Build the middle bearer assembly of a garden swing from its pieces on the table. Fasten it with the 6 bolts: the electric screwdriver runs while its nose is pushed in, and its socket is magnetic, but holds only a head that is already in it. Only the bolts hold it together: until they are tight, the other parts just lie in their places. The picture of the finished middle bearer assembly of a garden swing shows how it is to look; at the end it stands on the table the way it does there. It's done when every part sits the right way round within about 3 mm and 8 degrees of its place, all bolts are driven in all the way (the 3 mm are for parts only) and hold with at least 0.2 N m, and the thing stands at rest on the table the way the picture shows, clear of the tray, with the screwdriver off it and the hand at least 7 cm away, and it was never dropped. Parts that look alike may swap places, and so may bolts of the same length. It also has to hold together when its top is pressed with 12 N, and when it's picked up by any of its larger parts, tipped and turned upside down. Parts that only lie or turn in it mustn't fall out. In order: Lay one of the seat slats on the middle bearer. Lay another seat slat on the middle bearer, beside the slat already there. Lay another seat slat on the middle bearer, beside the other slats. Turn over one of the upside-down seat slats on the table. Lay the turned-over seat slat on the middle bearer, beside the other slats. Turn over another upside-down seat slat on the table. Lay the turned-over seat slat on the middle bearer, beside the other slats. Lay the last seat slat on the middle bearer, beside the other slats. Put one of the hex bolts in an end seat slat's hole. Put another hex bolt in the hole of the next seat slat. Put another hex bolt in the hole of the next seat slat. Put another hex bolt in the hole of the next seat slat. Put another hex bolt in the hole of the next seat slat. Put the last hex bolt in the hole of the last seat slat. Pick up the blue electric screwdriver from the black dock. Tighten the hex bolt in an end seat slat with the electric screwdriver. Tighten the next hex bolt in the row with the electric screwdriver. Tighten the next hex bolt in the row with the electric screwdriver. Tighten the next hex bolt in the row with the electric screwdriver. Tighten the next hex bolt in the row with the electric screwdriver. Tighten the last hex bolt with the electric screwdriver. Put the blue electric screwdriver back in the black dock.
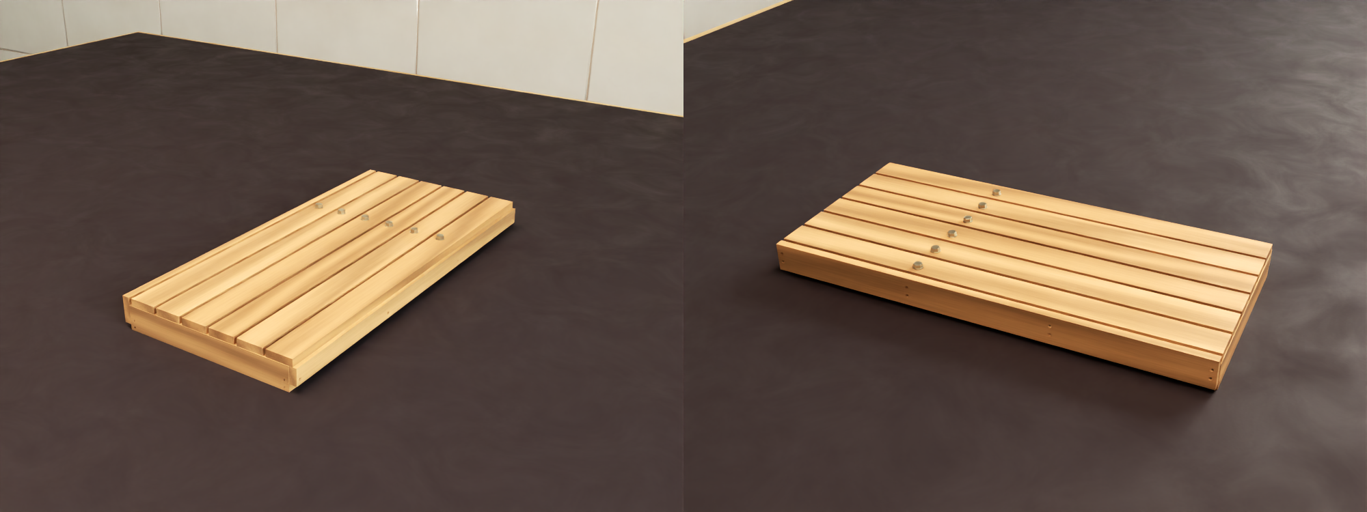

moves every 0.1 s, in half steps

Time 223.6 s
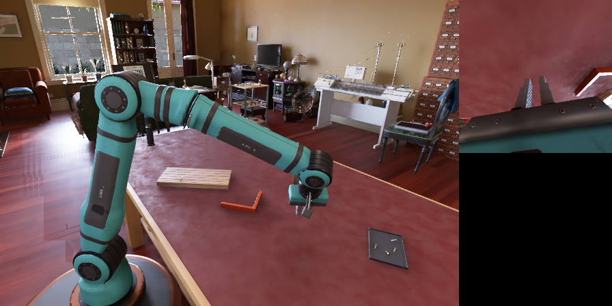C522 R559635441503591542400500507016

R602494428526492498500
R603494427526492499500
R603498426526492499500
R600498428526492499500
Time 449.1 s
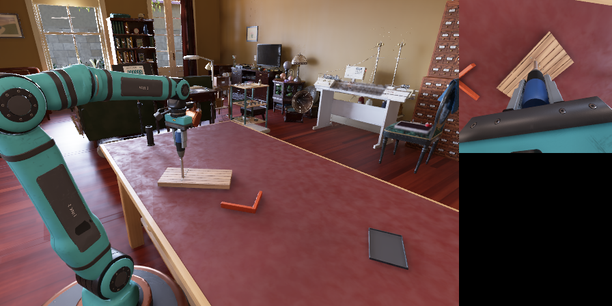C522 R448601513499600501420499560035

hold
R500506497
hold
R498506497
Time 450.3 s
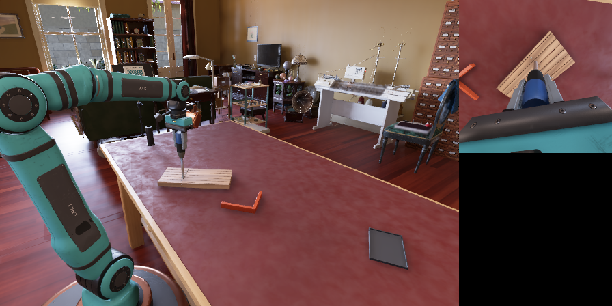C522 R448603513500600501420499560035

R499506498
hold
hold
hold
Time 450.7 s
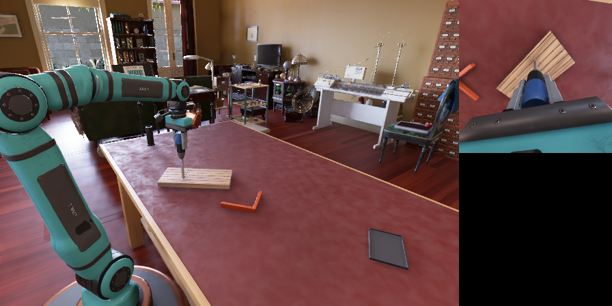C522 R448603513500600501420499560035

hold
R499506498
hold
R499508498
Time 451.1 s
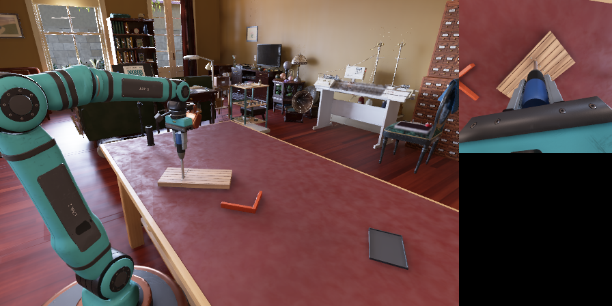C522 R448603513500600501420499560035

hold
hold
hold
R498506497
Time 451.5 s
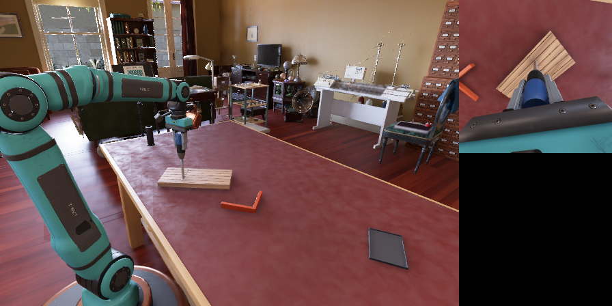C522 R448603513500600501420499560035

R499508498
hold
R499508498
hold
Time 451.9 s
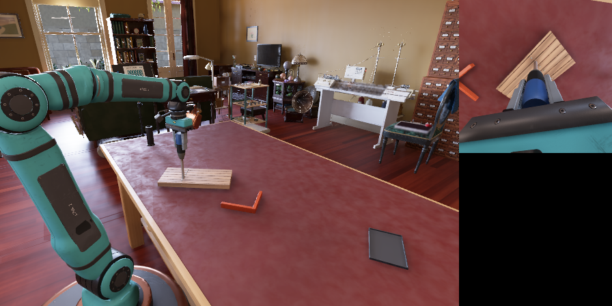C522 R448604513500600500420500560035

hold
hold
hold
hold
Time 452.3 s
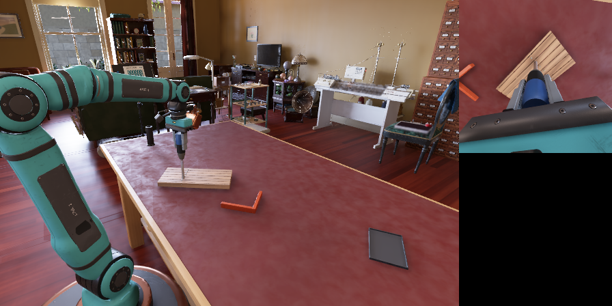C522 R448604513500600501420500560035

hold
hold
hold
hold
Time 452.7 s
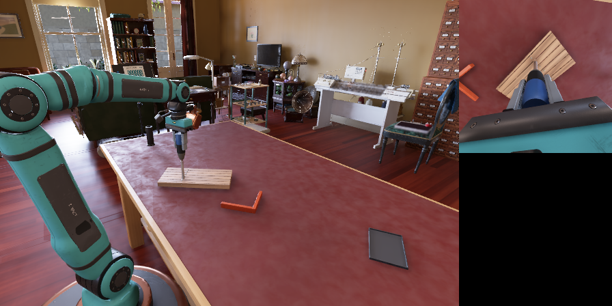C522 R448604513500600501420500560035

hold
hold
hold
hold
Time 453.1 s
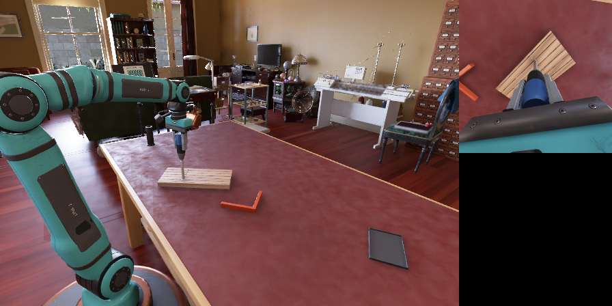C522 R448604513500600501420500560035

hold
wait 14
R499500498
R499496498
R503494498500500503500
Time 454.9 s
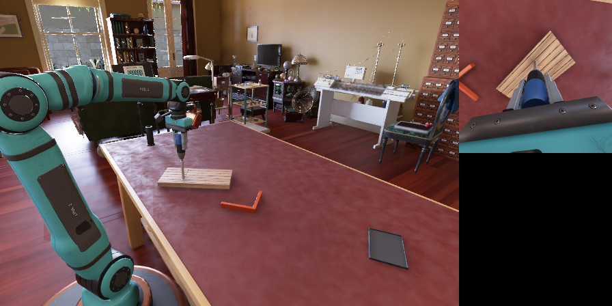C522 R448603513500600500420500560035

R509496496500500507500
R518498494501500512500
R525500493502500516500
R529500495502500519500
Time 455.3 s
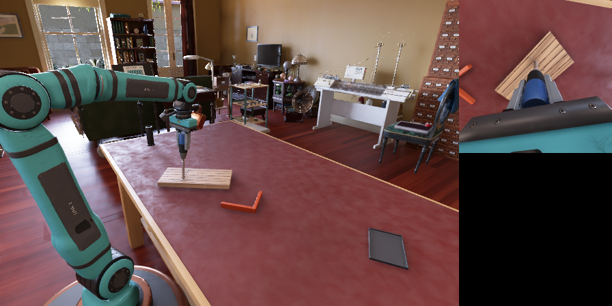C522 R451603513491600502421491560035

R532500496501500522500
R535502496501500522500
R534502495501500522500
R534504494501500522500
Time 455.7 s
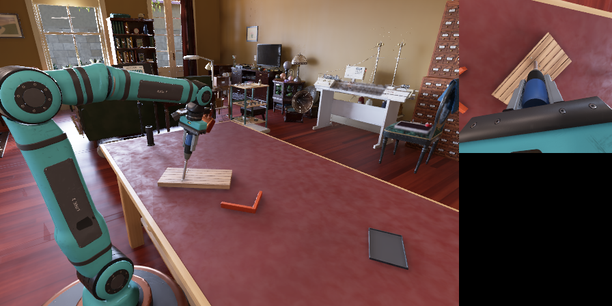C522 R456604512478597503423481560035

R532504493502500522500
R531506494503500523500
R529506495503500523500
R526508497502500522500
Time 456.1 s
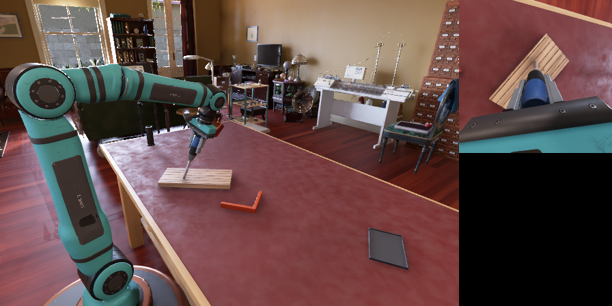C522 R462605511462592504427467560035

R523508497502500519500
R516504497501500514500
R510500497502500509500
R499492498500500500500
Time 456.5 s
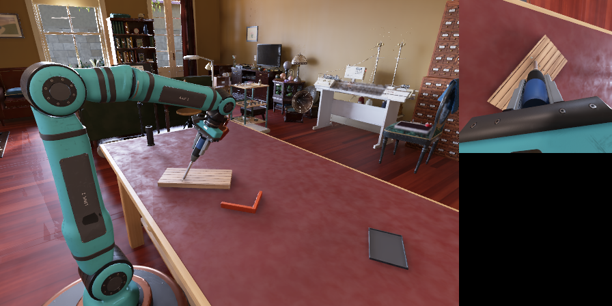C522 R465607511454589505430461559035

R489482499499500493500
R472472500498500479500
R455464499497500466500
R443464498498500457500
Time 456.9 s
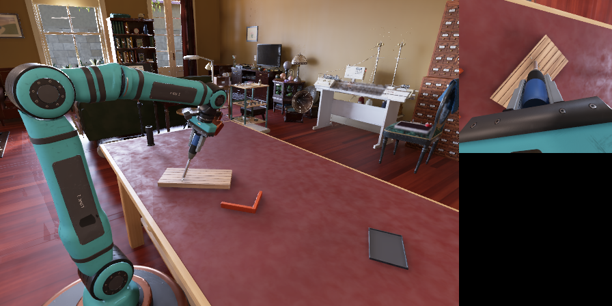C522 R460603511467594503425471560035

R441470497497500456500
R443478496496500457500
R449486497496500460500
R458492497498500468500
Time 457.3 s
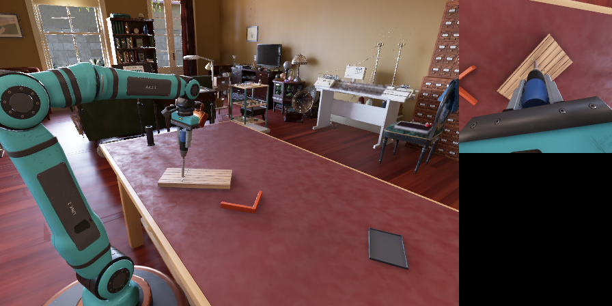C522 R451600511492600501421493560035

R470496497500500477500
R483500498500500487500
hold
hold
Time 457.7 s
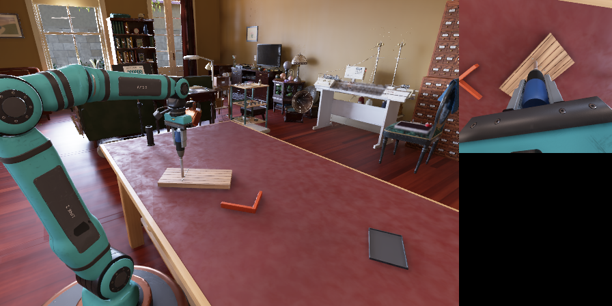C522 R448600511500600501420499560035

hold
hold
hold
hold
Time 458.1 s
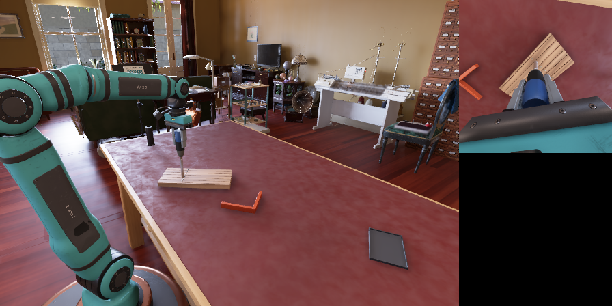C522 R448600511500600501420499560035

hold
hold
hold
R498496497
R497496492
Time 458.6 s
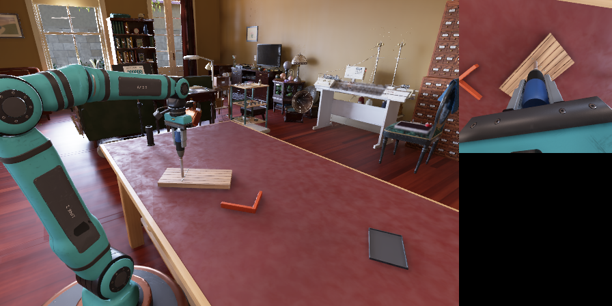C522 R448600511500600501420499560035

R498498487
R499498486
R501496484
R501496484
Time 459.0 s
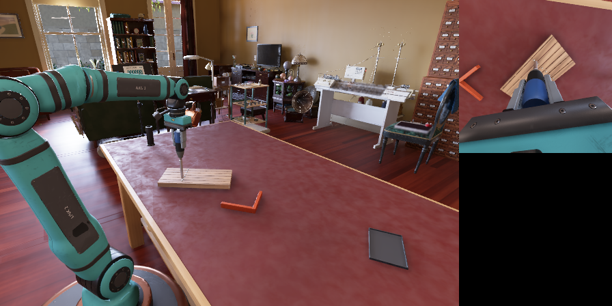C522 R448600509500600501420499560035

R499496486
R498500487
R498502491
R500504493
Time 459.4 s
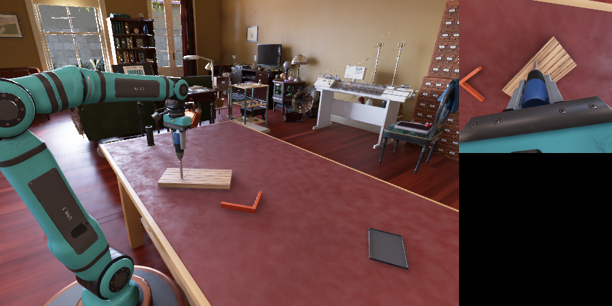C522 R448601507500600501420499560035

R500504497
R500502497
R500502500
R499504498
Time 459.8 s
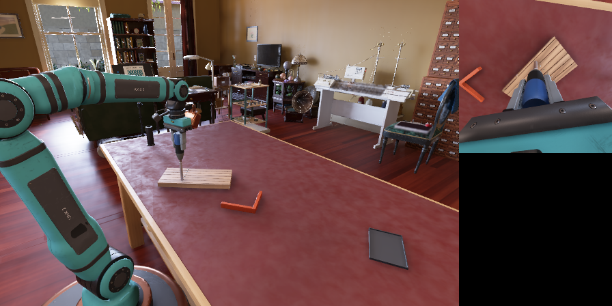C522 R448601507500600501420499560035

R499506498
R499506498
R499506498
hold
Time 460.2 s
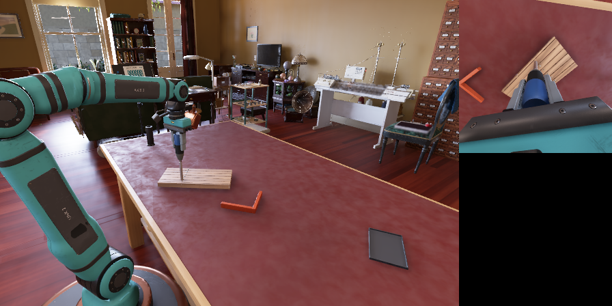C522 R448602507500600501420499560035

R499506498
hold
R499504498
R499504496
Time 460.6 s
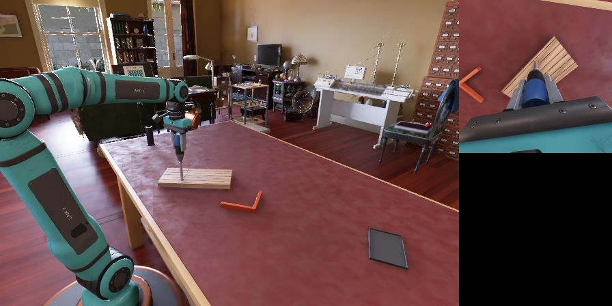C522 R448602507500600501420499560035

R499506496
hold
R499506498497500500500
R499506498
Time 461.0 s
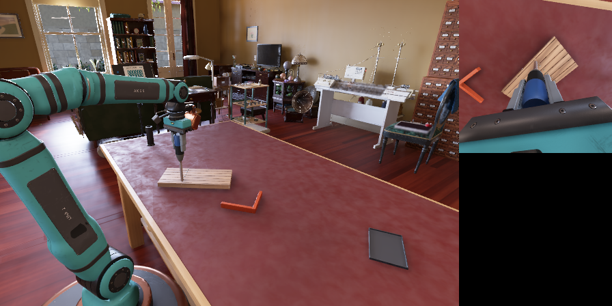C522 R448603507500600502420499560035

hold
hold
hold
hold
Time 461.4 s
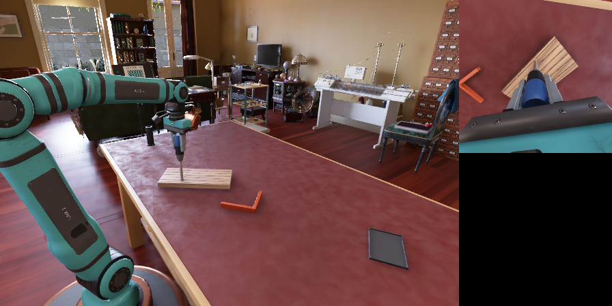C522 R448603507500600502420499560035

R499506498
hold
hold
R500506497
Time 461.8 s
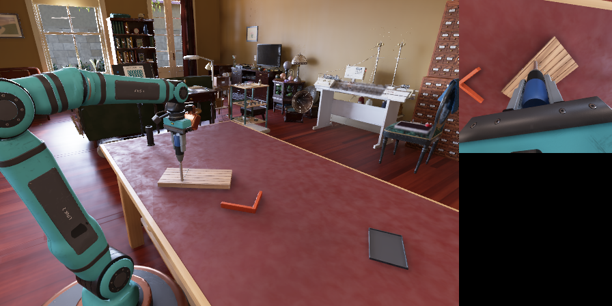C522 R448603507500600501420499560035

R500508497
hold
hold
hold
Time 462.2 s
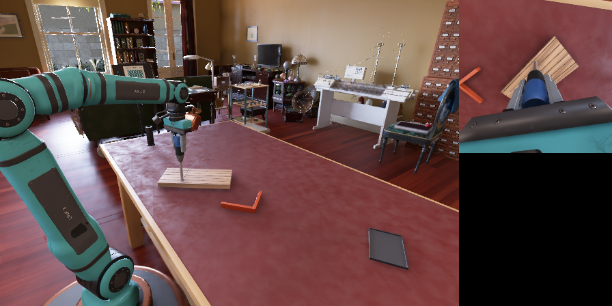C522 R448603507500600501420499560035

R498508497
hold
R499508496
hold
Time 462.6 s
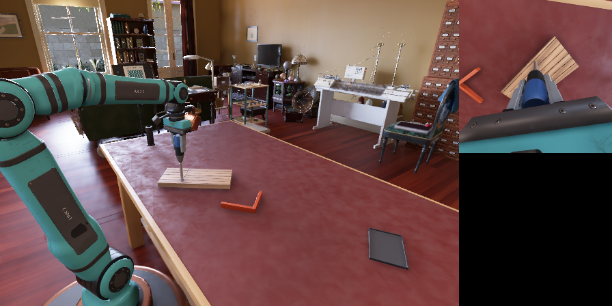C522 R448604507500600501420499560035

hold
R500508497
hold
hold
